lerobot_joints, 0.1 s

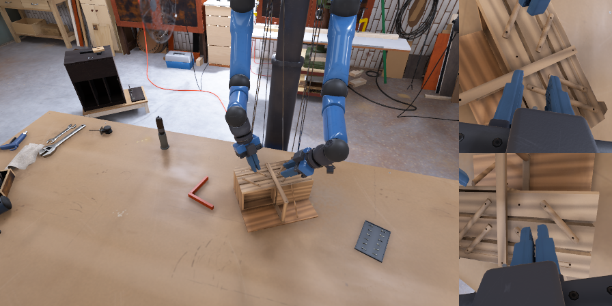R joints -12 31 74 21 -91 -25, 636 -17 190, 14 40 -91, 65 -73 -21, 7. L joints 3 44 47 40 -104 -89, 632 101 203, -19 -64 -75, -98 9 17, 30. Torso joints 735. Base. Camera 1397 104 948, -72 -21 -67, -27 96 -1
{"right_j1.pos": -11.9, "right_j2.pos": 31.2, "right_j3.pos": 73.7, "right_j4.pos": 21.1, "right_j5.pos": -91.1, "right_j6.pos": -24.8, "right_grip.pos": 8, "left_j1.pos": 2.8, "left_j2.pos": 44.0, "left_j3.pos": 46.7, "left_j4.pos": 40.3, "left_j5.pos": -104.0, "left_j6.pos": -89.5, "left_grip.pos": 32, "t1.pos": 734.8, "forward.pos": 0.0, "left.pos": 0.0, "turn_left.pos": 0.0}

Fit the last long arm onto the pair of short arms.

{"right_j1.pos": -11.9, "right_j2.pos": 31.2, "right_j3.pos": 73.7, "right_j4.pos": 21.1, "right_j5.pos": -91.0, "right_j6.pos": -24.8, "right_grip.pos": 9, "left_j1.pos": 1.6, "left_j2.pos": 45.8, "left_j3.pos": 44.2, "left_j4.pos": 34.6, "left_j5.pos": -103.9, "left_j6.pos": -97.0, "left_grip.pos": 32, "t1.pos": 734.8, "forward.pos": 0.0, "left.pos": 0.1, "turn_left.pos": 0.0}
